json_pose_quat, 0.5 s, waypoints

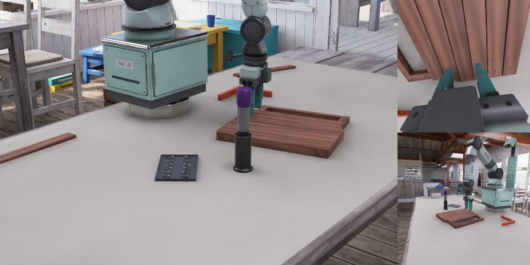R 330 47 66, -2 0 -100, 24 -97 -1, 46. Camera 1287 -1265 583, -62 70 -34, 75 66 -1
{"arm": {"position": [0.330, 0.047, 0.066], "rotation": [0.001, -0.993, -0.121, 0.011], "gripper": 0.046}}

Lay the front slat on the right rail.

{"arm": {"position": [0.280, -0.143, 0.087], "rotation": [0.003, -0.985, 0.173, 0.006]}}
